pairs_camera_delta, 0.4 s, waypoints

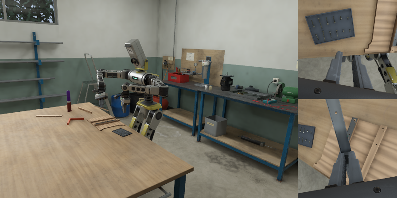R -430 69 1921, 9 95 -31, -91 20 36, 7. L -205 95 1728, -12 92 37, -39 -39 83, 20. Base. Camera 708, 3 -97 -25

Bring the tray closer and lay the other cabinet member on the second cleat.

R: position x=-3 y=+12 z=+8 rotation rx=+4.3 ry=-31.6 rz=+9.4 grip=-2 | L: position x=+36 y=+16 z=-29 rotation rx=-7.1 ry=+0.4 rz=-5.9 | base forward=+0 left=+0 turn_left=+0.0
